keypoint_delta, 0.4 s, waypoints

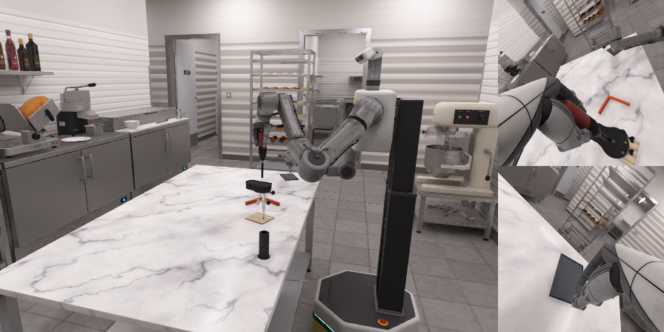R 276 596 2227, 6 97 22, 4 -22 97, 0, tips 19 44 122, 20 56 123, 7 48 68, -11 46 61. L 66 294 1563, 0 100 1, 23 1 -97, 29, tips 15 -29 134, 23 -73 135, 6 -74 135, -11 -68 131. Base. Camera 1424, 0 24 97, 100 0 0

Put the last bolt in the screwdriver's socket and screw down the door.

R484476387501475576483466569t500505498i500496498m500500500r500500500 L477481517497501515504501486t504457480i499528489m500516494
